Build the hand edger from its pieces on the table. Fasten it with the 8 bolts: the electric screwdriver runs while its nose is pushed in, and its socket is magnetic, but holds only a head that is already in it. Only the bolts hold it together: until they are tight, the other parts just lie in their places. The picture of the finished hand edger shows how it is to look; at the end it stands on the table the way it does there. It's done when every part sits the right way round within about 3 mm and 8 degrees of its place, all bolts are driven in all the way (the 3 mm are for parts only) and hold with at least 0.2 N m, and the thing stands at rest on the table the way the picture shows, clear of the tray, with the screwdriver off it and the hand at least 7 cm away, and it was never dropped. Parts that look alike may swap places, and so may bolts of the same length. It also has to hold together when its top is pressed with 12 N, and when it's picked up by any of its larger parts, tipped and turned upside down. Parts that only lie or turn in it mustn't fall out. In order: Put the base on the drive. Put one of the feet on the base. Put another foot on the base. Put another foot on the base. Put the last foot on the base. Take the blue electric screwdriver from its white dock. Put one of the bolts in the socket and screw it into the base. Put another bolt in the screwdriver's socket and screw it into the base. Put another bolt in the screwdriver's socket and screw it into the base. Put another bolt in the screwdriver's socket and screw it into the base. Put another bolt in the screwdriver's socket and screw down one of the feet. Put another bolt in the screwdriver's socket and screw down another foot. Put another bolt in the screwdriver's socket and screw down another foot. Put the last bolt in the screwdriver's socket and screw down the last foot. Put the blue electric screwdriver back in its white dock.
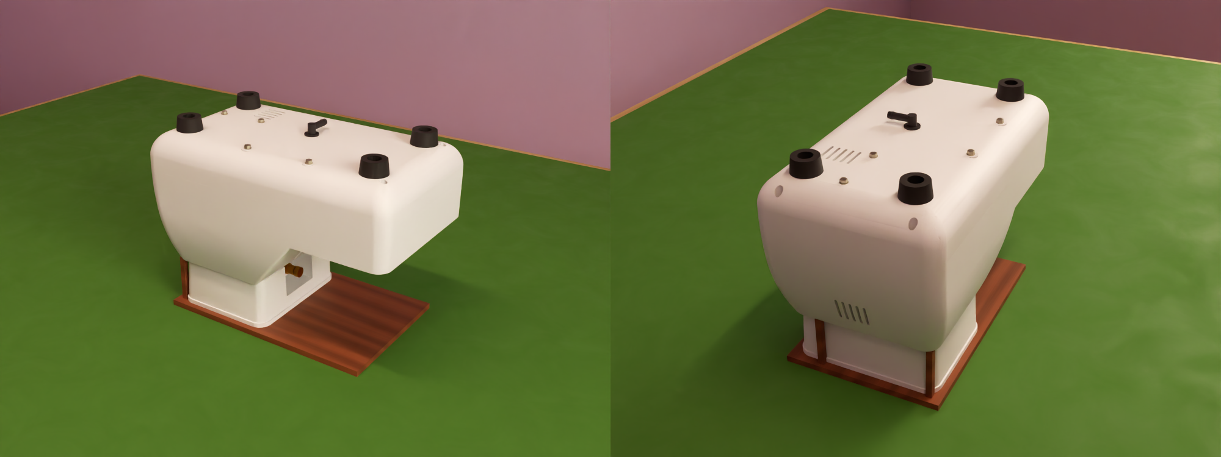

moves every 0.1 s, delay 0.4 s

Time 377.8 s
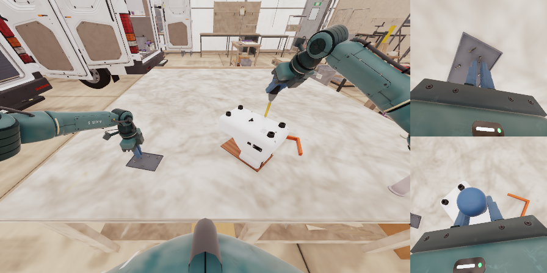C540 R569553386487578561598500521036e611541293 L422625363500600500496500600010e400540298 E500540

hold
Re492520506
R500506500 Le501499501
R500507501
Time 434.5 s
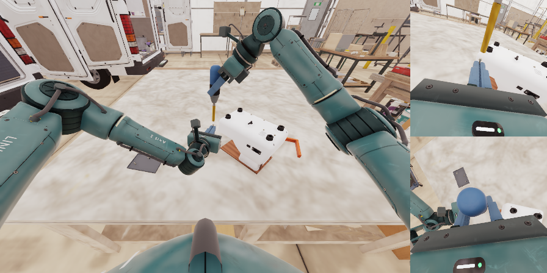C540 R507547365443579524539500592036e583546308 L511583364533514593594500467002e431532310 E500540

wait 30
L500498499
L500496499
L500495500
L500496500
L500496500
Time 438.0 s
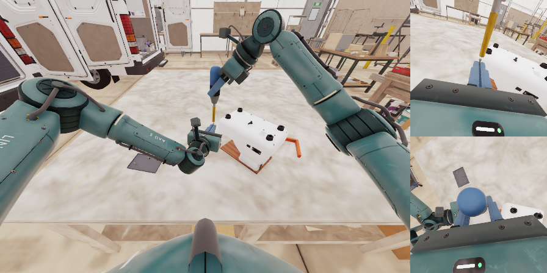C540 R508547365443579524540500592036e584546308 L511582364533513593594500467002e431531310 E500540

hold
L500498499
L499497499
L499497498
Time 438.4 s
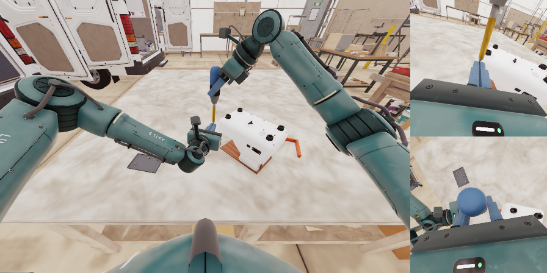C540 R508547365443579524540500592036e584546308 L511581364533514593594500467002e431530310 E500540

L501498498
L502499500
L502498502
L500498502501501499500
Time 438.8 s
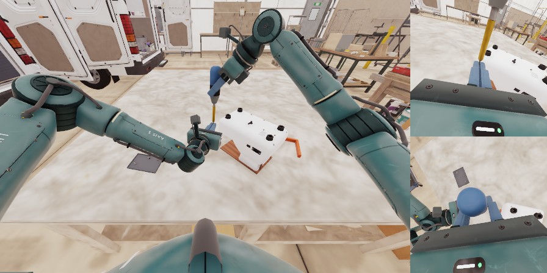C540 R508546365443579524540500592036e584546308 L511580364533514593594500467002e430530309 E500540

L498498501
L498499500501500500500
L500500499
hold
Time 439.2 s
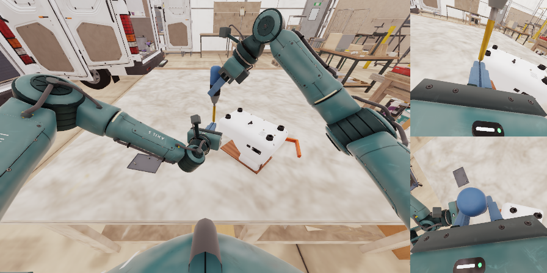C540 R508546365444579525540500592036e584546308 L511580364533514593594500467002e431530309 E500540

hold
hold
hold
hold
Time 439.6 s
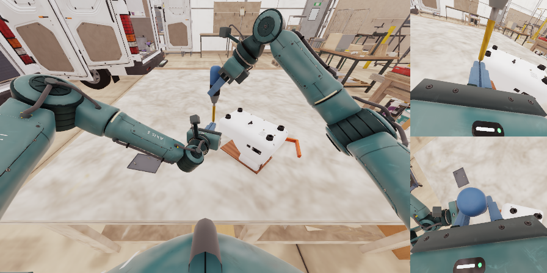C540 R508547365443579524540500592036e584546308 L511580364533513593594500466002e430530310 E500540

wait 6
R500499499
hold
R500498500500506500500
R500499501500513500500
R500499501500518500500
R501499501500519500500
R501499501500519501500
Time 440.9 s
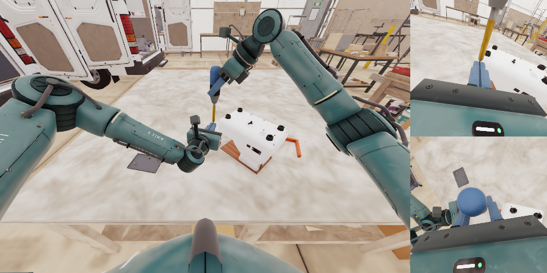C540 R508546365444579525540500591036e584546308 L511580364533513593594500466002e430530309 E500540

R501499501500519501500
R501499501500519500500
R501499501500519500500
R502499501500519500500
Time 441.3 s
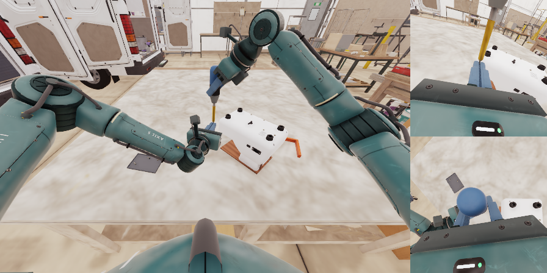C540 R508546365452579539563500578036e585546308 L511580364533513593594500466002e430530309 E500540

R502499501500520500500
R502499501500519500500
R501498500500519500500
R501498500500519500500
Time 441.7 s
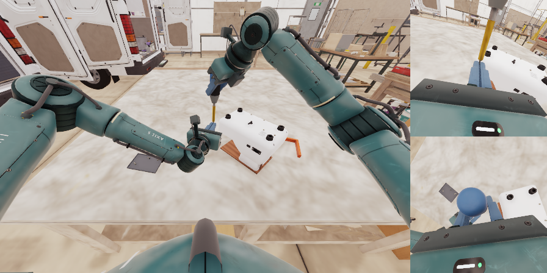C540 R508546366465579551582500557036e583544309 L511580364533513593594500467002e430530310 E500540

R501498500501519500500
R502499500501519500500
R502499500500519500500
R502499499500514500500
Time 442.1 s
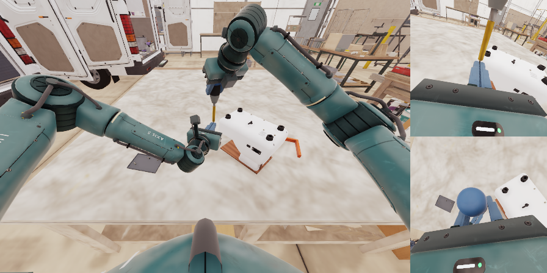C540 R509546367483579559596500528036e579542310 L511580364533513593594500466001e430530309 E500540

hold
R501498499
R500497500
hold
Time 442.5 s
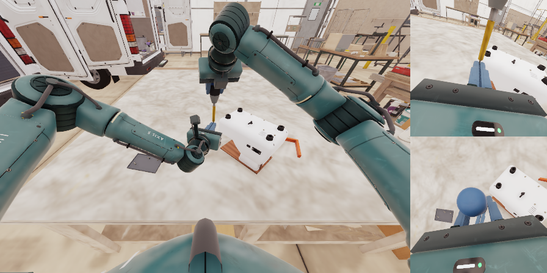C540 R510546367498579562600500504036e573539311 L511580364533513593594500466001e430530310 E500540

hold
hold
hold
hold
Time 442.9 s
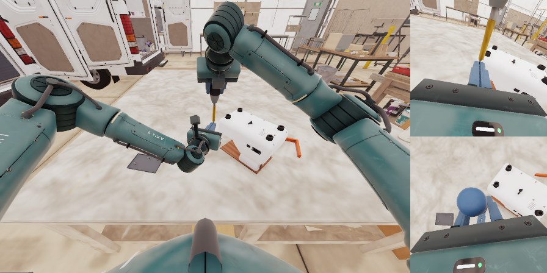C540 R510546367499579562600500501036e573539311 L511580364533513593594500466001e430530310 E500540

hold
hold
hold
hold
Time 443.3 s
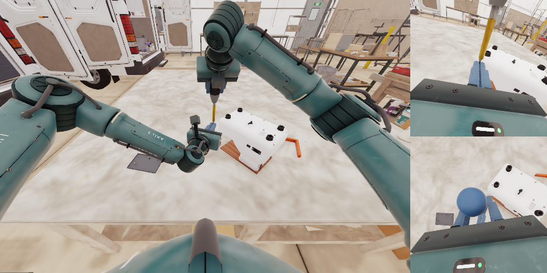C540 R510546367499579562600500502036e573539311 L511580364533513593594500467002e430530310 E500540

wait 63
L499499500
L500498500
L501498500
L502498500
hold
L500499501
L499499501
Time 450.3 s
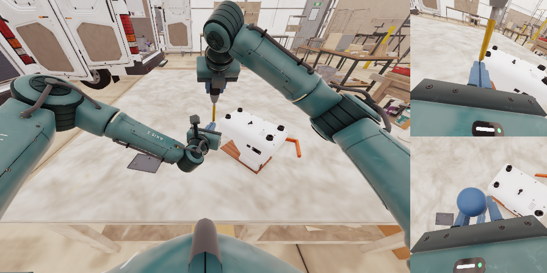C540 R510546367499579562600500502036e573539311 L511580364533513593594500467002e430530309 E500540

L498499500
L499499499
L500499499
hold
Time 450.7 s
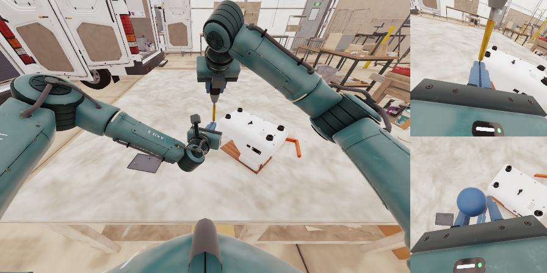C540 R510546367499578562600500502036e573539311 L511579364533513593594500466002e430530309 E500540

L501500500
hold
hold
hold
hold
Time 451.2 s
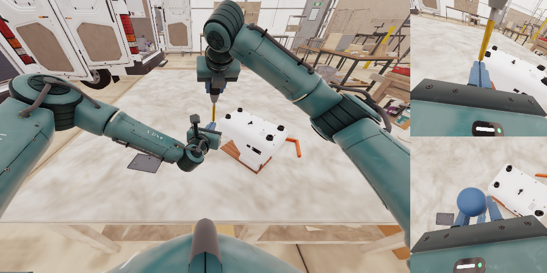C540 R510546367499579562600500502036e573539311 L511579364533513593594500466002e430530309 E500540

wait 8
R501499499500498500500
R500499499500492500500e510499498
R499499499500485500500
R499499499499481500500
R498499499499480500500
R498499499500480500500
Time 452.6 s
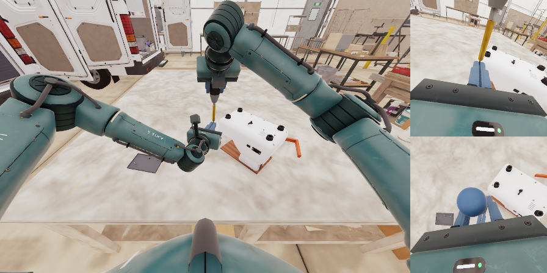C540 R510546367498578562600500504036e575539311 L511579364533513593594500466002e430530309 E500540

R498499499500481500500
R499499499500481500500
R499499499500481500500
R499499498500481500500
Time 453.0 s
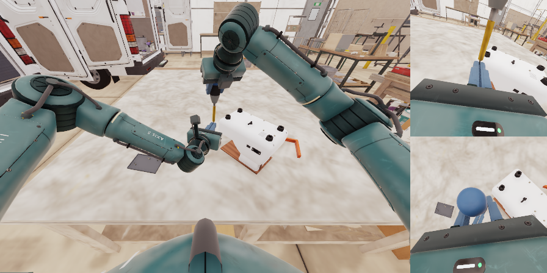C540 R509546366481579559595500531036e581542309 L511580364533513593594500466002e430530309 E500540

R499498498500481500500
R498498498500481499500
R498498498500481499500
R499499498500481500500
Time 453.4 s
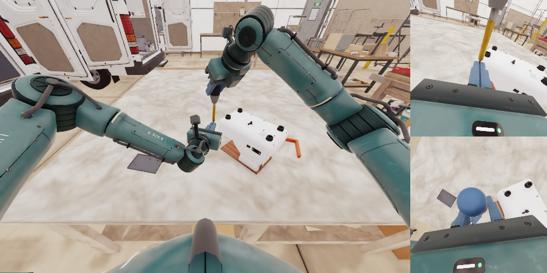C540 R509546366465579551582500557036e584545308 L511580364533513593594500466002e430530310 E500540

R499499498500481500500 L500500500
R500499499500481500500
R499499498500482500500
R500499499500489500500
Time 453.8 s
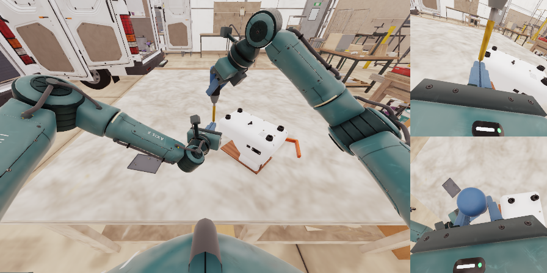C540 R508546365452579539563500578036e585546308 L511580364533513593594500467001e430530310 E500540

hold
R501498500
hold
hold
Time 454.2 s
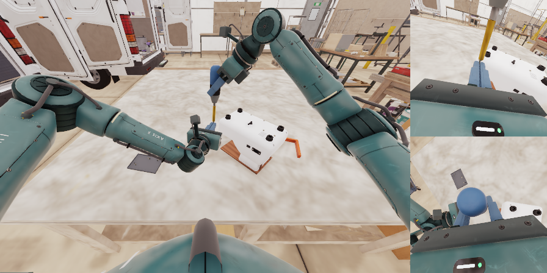C540 R508546365444579525540500592036e583546308 L511580364533513593594500467001e430530309 E500540

hold
hold
hold
hold
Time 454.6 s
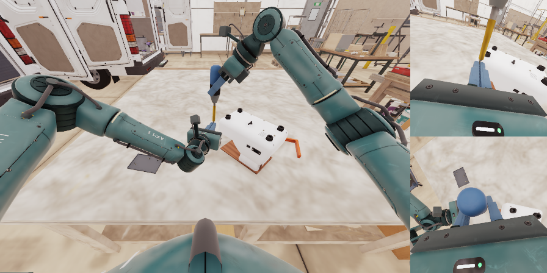C540 R508546365444579524539500592036e583546308 L511580364533513593594500467001e430530310 E500540

hold
hold
hold
hold
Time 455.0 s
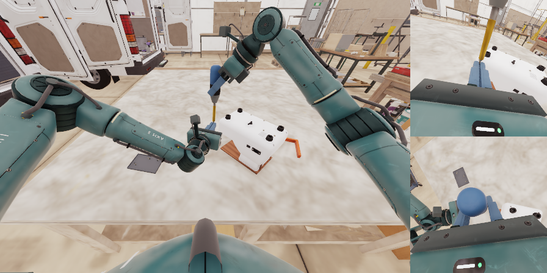C540 R508546365444579524540500592036e583546308 L511580364533513593594500466002e430530310 E500540

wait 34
L500501500
L500502500
L500503500
L500504499
hold
L500502500
hold
hold
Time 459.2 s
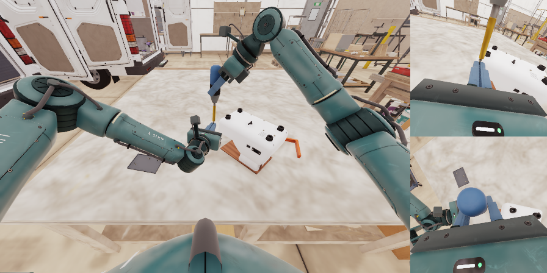C540 R508546365444579524540500592036e583546308 L511581364533513593594500466002e431531310 E500540

hold
hold
hold
hold
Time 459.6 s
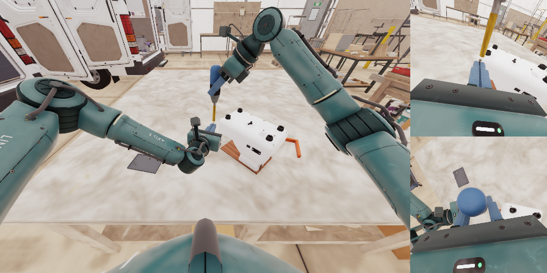C540 R508546365444579524540500592036e583546308 L511582364533513593594500466002e431532310 E500540

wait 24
L500499500
L500497499
L501496499
L501496500
L501497500
L500497500
L500497500
L500497501
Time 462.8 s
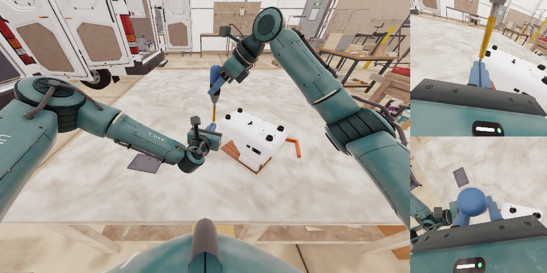C540 R508546365444579524540500592036e583546308 L511580364533513593594500466002e431531310 E500540

L499498501
L498498500
L499499498
L501499498
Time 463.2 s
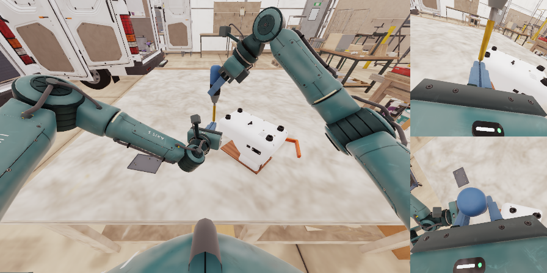C540 R508546365444579525540500592036e583546308 L511579364533513593594500467002e431530309 E500540

L502499499
L502499501
hold
L500499500
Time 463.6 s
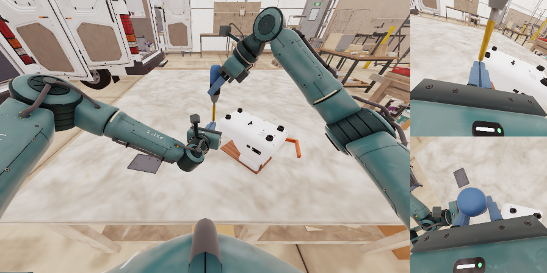C540 R508546365443579524539500592036e583546308 L511579364533513593594500466002e430530309 E500540

hold
L499499500
hold
hold
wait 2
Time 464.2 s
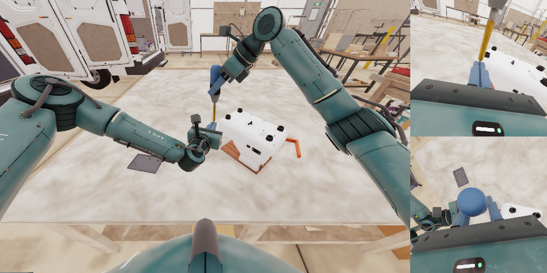C540 R508546365444579524540500592036e583545308 L511579364533513593594500467002e430530309 E500540

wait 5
R500499500
hold
R500498500500505500500
R500498500500513500500
R500499501500518500500
R501499501500519500500
R501499501500519501500
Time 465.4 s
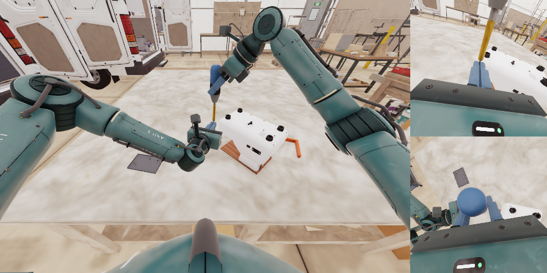C540 R508546365444579526542500591036e583545308 L511579364533513593594500466002e430530309 E500540

R501499500500519501500
R501499500500519500500e500493501
R500499500500519500500 Le501498500
R501499501500519500500e495494502
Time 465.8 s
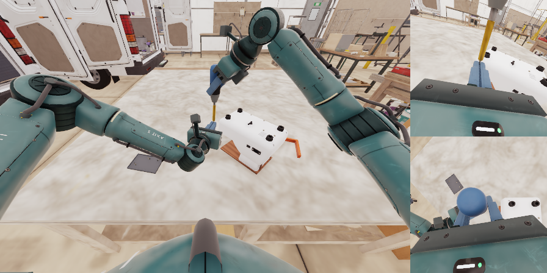C540 R508546366453579540565500576036e585545308 L511579364533513593594500466002e430530309 E500540

R501497501500519500500
R501501500500519501500
R502497500500520501500
R502498499500519501500
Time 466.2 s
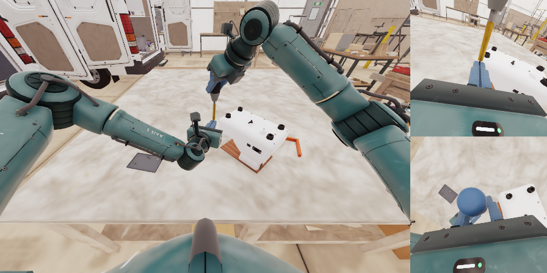C540 R509545366467578552584499554036e584541308 L511578364533512593594500466002e430529309 E500540

R501498500500519500500
R501499500500519500500
R501499500500519500500
R501498500500515501500
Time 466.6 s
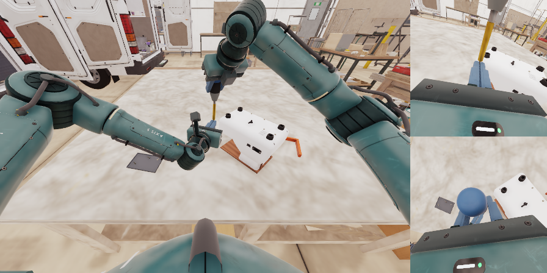C540 R509544366483578560596500528036e580539310 L511577364533513593594500466001e430528309 E500540

R501498499
hold
R500497499
hold
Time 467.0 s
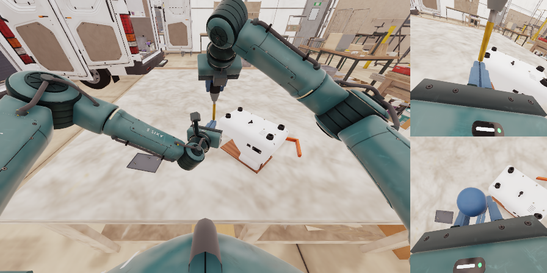C540 R510544367499579562600499502036e574537311 L511577364533513593594500467001e430528309 E500540

hold
hold
hold
hold
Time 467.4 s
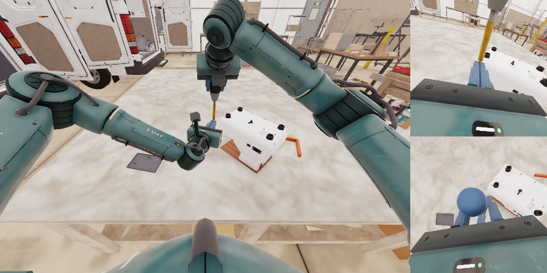C540 R510544367499579562600500501036e573537311 L511577364533512593594500467001e430528309 E500540

hold
hold
L501502500499500500514
L501502500499500500511
L500500500
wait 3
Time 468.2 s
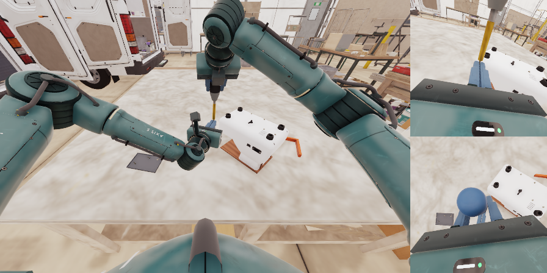C540 R510544367499578562600500502036e573536311 L511578364533513593594499467009e430529309 E500540

hold
hold
hold
hold
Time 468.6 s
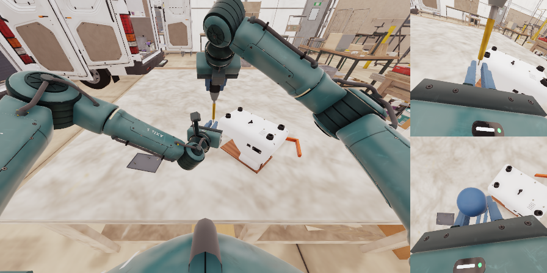C540 R510544367499579562600500502036e573536311 L511578364533513593594499467012e430529309 E500540

hold
hold
hold
hold
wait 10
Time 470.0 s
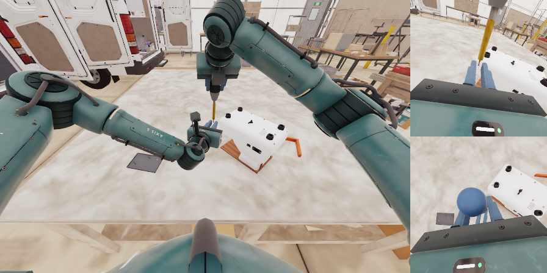C540 R510544367499579562600500502036e573536311 L511578364533513593594499467012e430528309 E500540

hold
hold
hold
hold
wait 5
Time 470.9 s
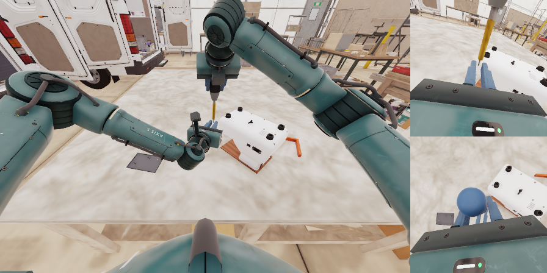C540 R510544367499579562600500502036e573536311 L511578364533513593594499467012e430528309 E500540

hold
hold
hold
hold
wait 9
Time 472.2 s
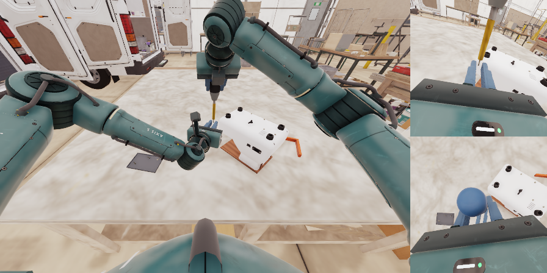C540 R510544367499579562600500502036e573536311 L511578364533513593594499467012e430528309 E500540

hold
hold
hold
hold
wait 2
